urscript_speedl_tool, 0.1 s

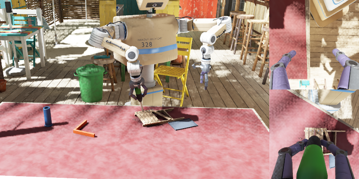R 32 679 1577, 14 91 38, 92 -26 29, 28, tips 0 -23 146, 0 22 146. L 459 677 1781, 0 100 0, -1 0 100, 100, tips 0 58 146, 0 -58 147. Base. Camera 828, 0 37 93, 100 0 0

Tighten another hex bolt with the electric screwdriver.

speedl(in_tool([0.013, 0.008, -0.025, 0.00, 0.00, 0.00]), a=5) # right
rq_move(229) # right
set_thumb([0.000, 0.000, 0.000]) # right
set_index([0.000, 0.000, 0.000]) # right
speedl(in_tool([0.000, 0.000, 0.000, 0.00, 0.00, 0.00]), a=5) # left
rq_move(53) # left
set_thumb([0.000, 0.000, 0.000]) # left
set_index([0.000, 0.000, 0.000]) # left
set_base([0.000, 0.000, 0.00])
